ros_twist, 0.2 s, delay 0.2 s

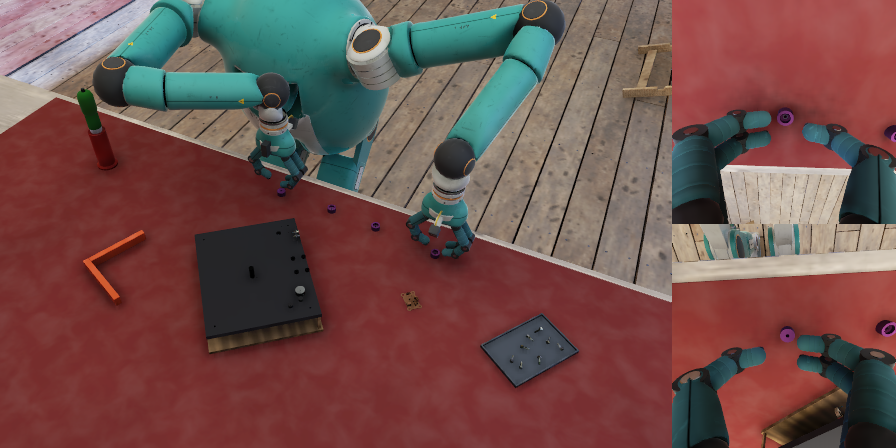R 281 93 39, 0 -1 -100, 0 100 -1, 30, tips 0 -27 129, 12 21 131, -12 21 131. L 297 479 22, 0 0 -100, 0 -100 0, 31, tips 0 27 129, 12 -21 131, -12 -21 131. Base. Camera 1140 656 918, -64 -31 -70, -44 90 1

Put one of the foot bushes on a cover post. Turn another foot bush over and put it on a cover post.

right_twist: {linear: {x: 0.000, y: -0.002, z: -0.014}, angular: {x: 0.00, y: 0.00, z: 0.00}}
right_gripper: {position: 0.019}
right_thumb: {thumb_x: 0.000, thumb_y: 0.023, thumb_z: -0.009}
right_index: {index_x: 0.000, index_y: -0.018, index_z: -0.012}
right_middle: {middle_x: 0.000, middle_y: -0.018, middle_z: -0.012}
left_twist: {linear: {x: 0.001, y: 0.001, z: -0.002}, angular: {x: 0.00, y: 0.00, z: 0.00}}
left_gripper: {position: 0.019}
left_thumb: {thumb_x: 0.000, thumb_y: -0.020, thumb_z: -0.009}
left_index: {index_x: 0.000, index_y: 0.019, index_z: -0.010}
left_middle: {middle_x: 0.000, middle_y: 0.019, middle_z: -0.010}
cmd_vel: {linear: {x: 0.000, y: 0.000}, angular: {z: 0.00}}
